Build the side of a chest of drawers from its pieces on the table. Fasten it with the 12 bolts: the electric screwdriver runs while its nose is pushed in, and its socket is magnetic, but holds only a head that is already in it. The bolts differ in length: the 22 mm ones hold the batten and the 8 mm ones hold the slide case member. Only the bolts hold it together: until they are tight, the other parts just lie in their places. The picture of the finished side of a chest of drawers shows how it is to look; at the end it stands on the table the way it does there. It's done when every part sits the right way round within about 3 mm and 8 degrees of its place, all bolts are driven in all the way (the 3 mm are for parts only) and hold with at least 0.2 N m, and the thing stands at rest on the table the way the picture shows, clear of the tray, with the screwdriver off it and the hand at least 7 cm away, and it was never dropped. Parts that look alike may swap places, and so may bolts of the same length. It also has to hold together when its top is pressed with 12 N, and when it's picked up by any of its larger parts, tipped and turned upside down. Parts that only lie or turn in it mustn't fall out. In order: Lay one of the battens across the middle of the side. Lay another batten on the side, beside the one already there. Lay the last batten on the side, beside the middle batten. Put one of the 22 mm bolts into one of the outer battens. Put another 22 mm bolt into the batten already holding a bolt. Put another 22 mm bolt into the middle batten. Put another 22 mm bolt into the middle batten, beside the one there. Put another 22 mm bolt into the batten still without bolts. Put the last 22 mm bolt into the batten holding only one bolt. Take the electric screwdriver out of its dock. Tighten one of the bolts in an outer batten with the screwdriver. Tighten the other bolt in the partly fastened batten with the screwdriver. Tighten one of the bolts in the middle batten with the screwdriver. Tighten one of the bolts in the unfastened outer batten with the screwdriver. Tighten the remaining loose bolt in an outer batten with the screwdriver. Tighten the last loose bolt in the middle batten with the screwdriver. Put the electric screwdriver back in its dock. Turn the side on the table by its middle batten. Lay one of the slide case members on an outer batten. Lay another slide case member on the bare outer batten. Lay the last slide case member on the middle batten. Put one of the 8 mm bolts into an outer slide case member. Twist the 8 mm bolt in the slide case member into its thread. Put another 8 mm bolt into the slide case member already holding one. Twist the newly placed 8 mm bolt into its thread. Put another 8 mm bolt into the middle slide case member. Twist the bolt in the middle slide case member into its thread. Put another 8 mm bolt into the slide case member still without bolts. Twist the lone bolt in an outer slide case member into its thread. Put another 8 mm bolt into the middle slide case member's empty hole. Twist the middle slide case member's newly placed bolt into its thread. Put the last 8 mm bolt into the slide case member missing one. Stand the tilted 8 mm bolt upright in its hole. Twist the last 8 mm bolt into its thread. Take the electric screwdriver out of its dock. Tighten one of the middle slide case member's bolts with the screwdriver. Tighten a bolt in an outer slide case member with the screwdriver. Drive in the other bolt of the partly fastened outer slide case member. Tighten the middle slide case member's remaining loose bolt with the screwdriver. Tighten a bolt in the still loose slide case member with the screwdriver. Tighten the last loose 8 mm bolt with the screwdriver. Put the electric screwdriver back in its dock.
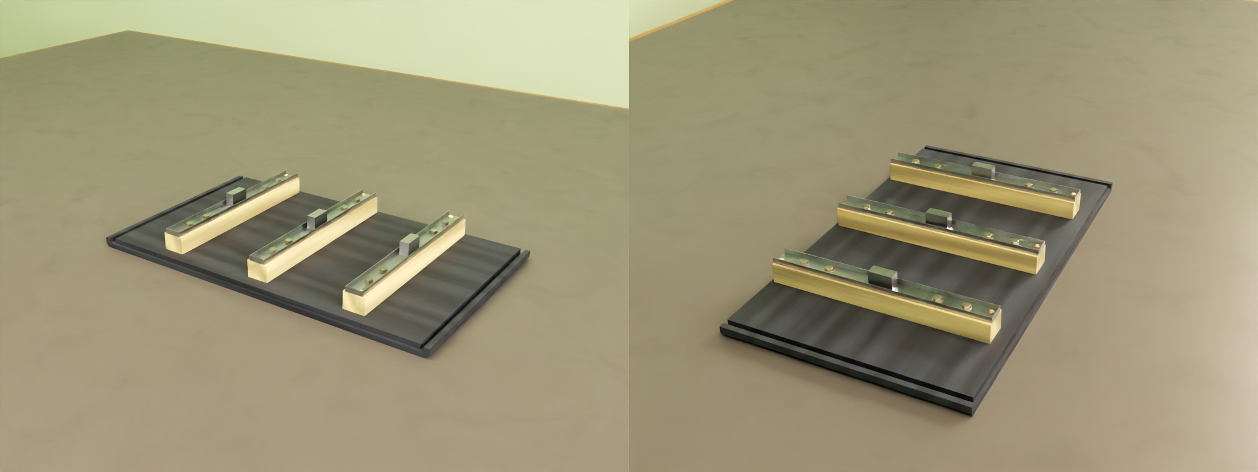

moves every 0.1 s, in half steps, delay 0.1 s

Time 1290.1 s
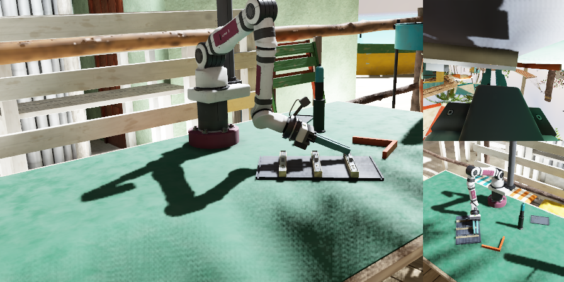C515 R591590543591539484517501598010

hold
hold
hold
hold
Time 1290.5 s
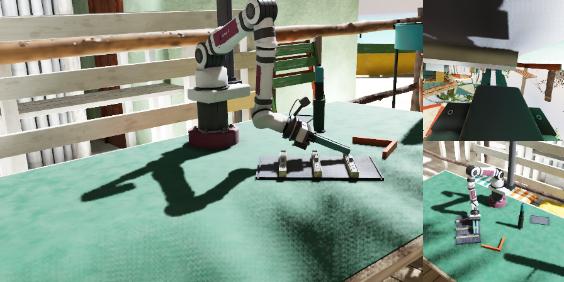C515 R591590543591539484517501598010

hold
hold
hold
hold
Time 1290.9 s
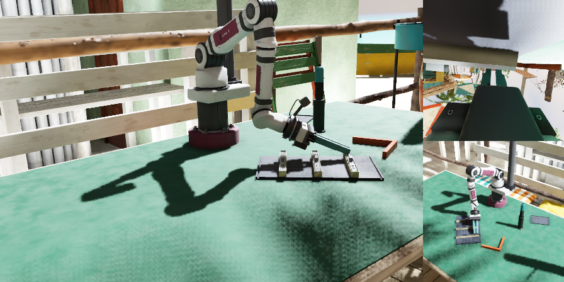C515 R591590543591539484517501598010

hold
hold
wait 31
R500496500
R500492500
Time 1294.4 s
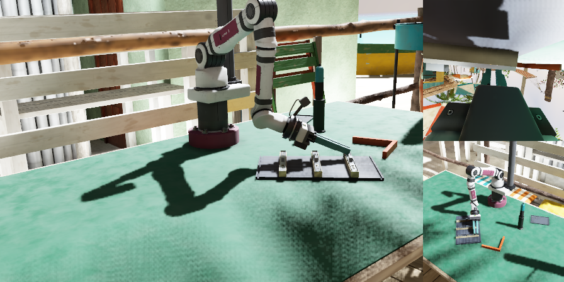C515 R591590543591539484517501598010

R500490498494496503500
R500486498486488503500
R500488500470474505500
R500492500453458509500
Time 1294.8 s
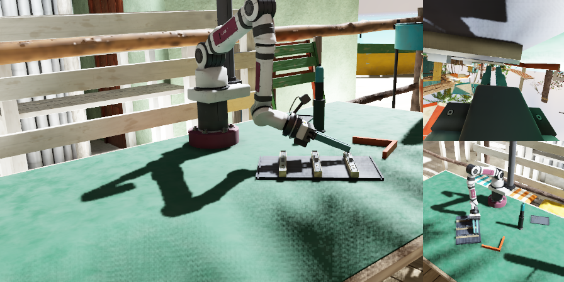C515 R591588543591540485513506599010

R500498500439446509500
R500500498432438505500
R500500500428436502500
R498500500426436500500
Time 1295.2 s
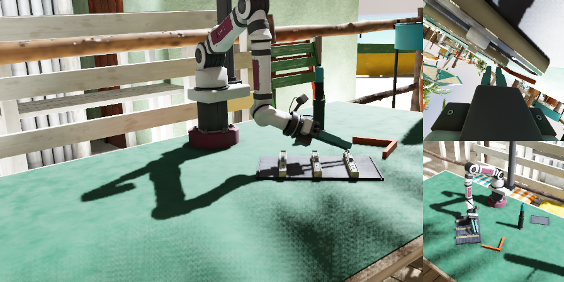C515 R591587543591541499483540590010

R498500500424436500500
R500500498426436500500
R500500500427434498500
R500500500427432498500
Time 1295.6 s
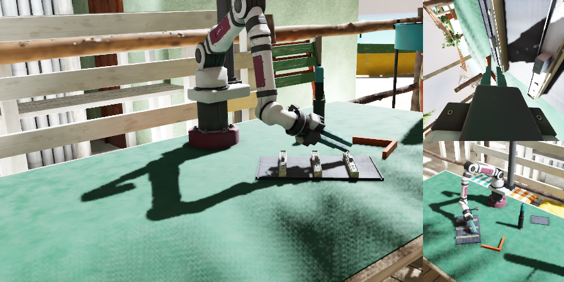C515 R591587543587546518450578538010

R500500500429432496500
R500500500431432495500
R500500500433430495500
R500500500435428493500
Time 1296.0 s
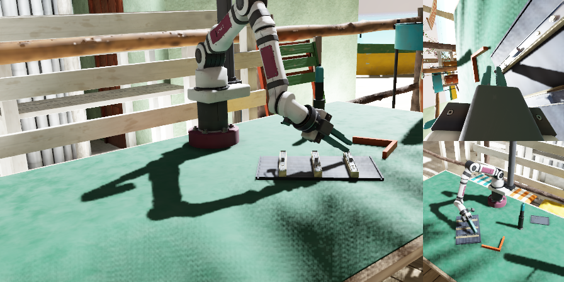C515 R591587543574559533455579459010

R502498500437426493500
R502498500437424495500
R500498500439422494500
R500500500441422496500
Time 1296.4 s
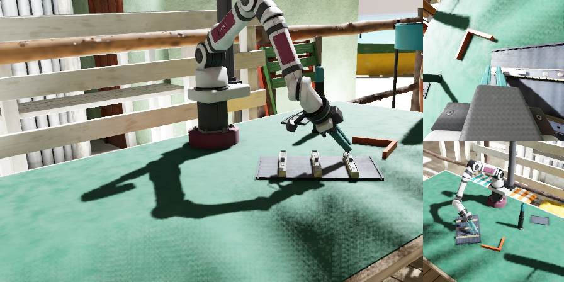C515 R591587543557573537496548412010

R500500502445420498500
R500502502447418498500
R500500500451416497500
R500500502454414499500
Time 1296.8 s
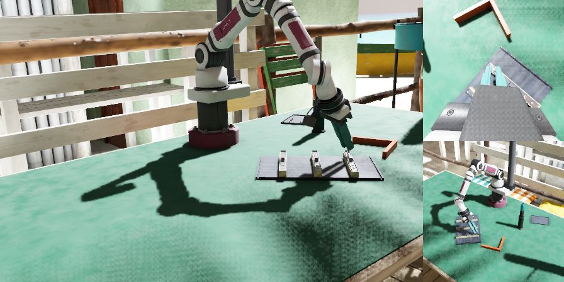C515 R591587543540585534545514412010

R500502502456412501500
R502502500458412502500
R502502500460410506500
R500502500463410508500
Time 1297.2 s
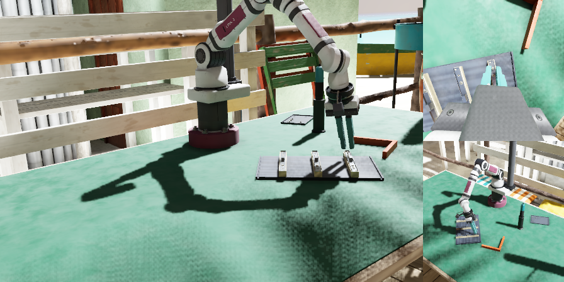C515 R590588543520596521593489465010

R500502500469414509500
R500502500473422511500
R500506502481440510500
R500510502489464507500
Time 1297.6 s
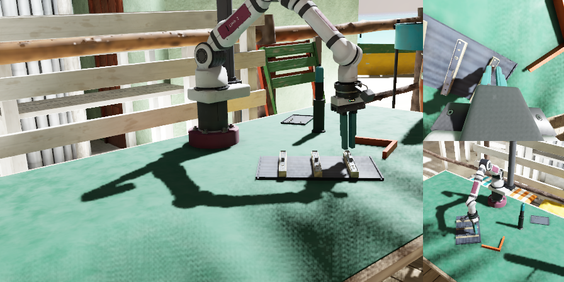C515 R591588542504600505595494530010

R500508500494482505500
hold
hold
hold
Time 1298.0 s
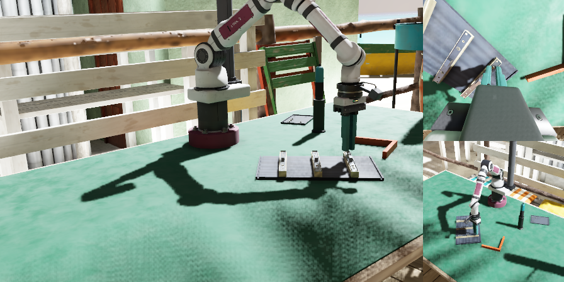C515 R591589542500600500588500547010

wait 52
R500500500500500500490
hold
hold
hold
hold
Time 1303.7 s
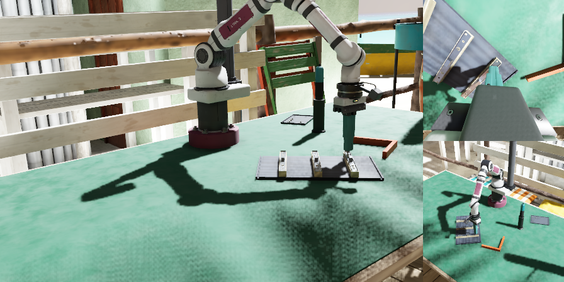C515 R591589542500600500588500547000

R500504500
R500506500
R498506500
R498506500
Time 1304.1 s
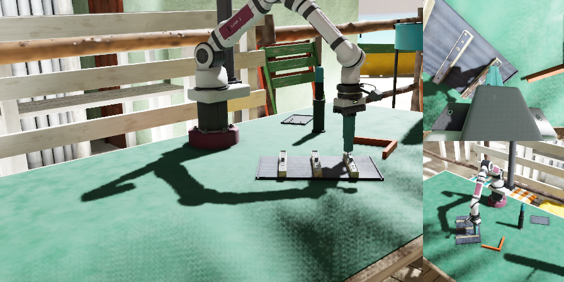C515 R591590542500600500588500547000

hold
hold
hold
R500502502
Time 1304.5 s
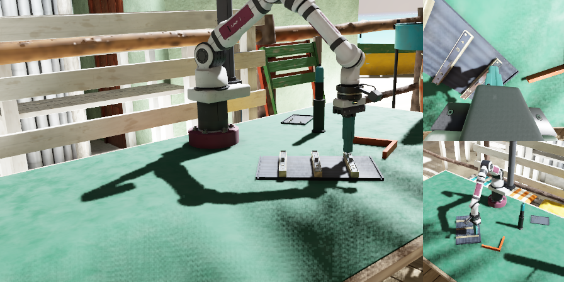C515 R590591542500600500588500547000

R500502504
hold
hold
hold
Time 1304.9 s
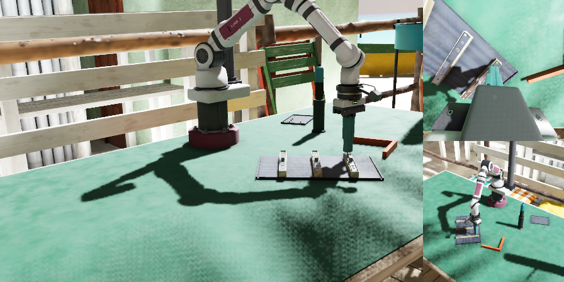C515 R590591543500600500588500547000

hold
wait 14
R500504502500504500500
R500504502500540500500
R500504502502582500500
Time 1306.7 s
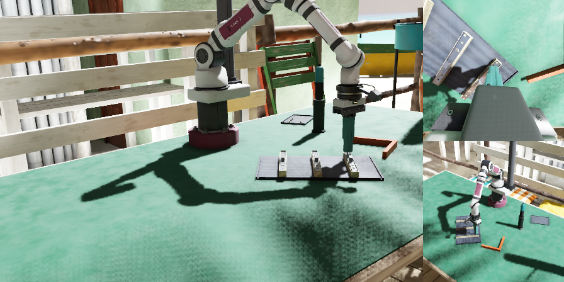C515 R590591543500600500590500543000

R500504502502606500500
R498504500502610500500
R498504500502610500500
R500504500502610500500
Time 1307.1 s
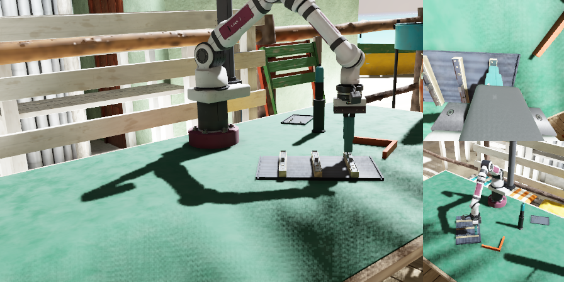C515 R590591543501600500595499470000

R500504502502612502500
R498504502502612502500
R498504502502610500500
R498504502500610500500
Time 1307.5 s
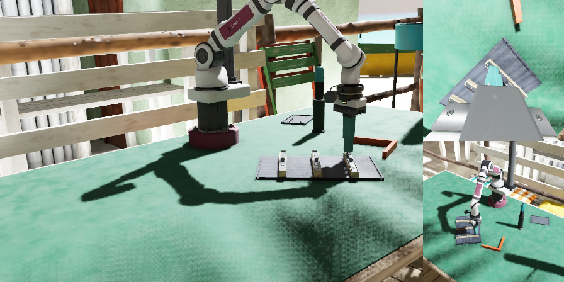C515 R591591543500600500543500410000

R498502502502610502500
R498502502502610500500
R500502500502610500500
R500502500502610500500
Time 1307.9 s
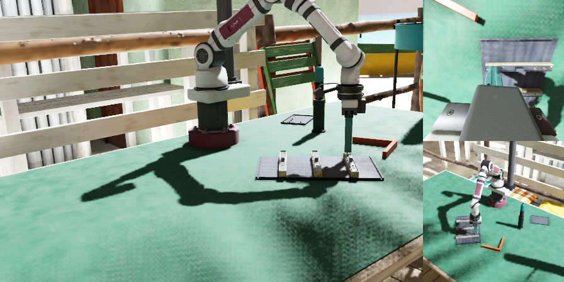C515 R591591543500600499465499406000

R500502498502610500500
R500502500502610500500
R498504500502610500500
R498504500502608500500
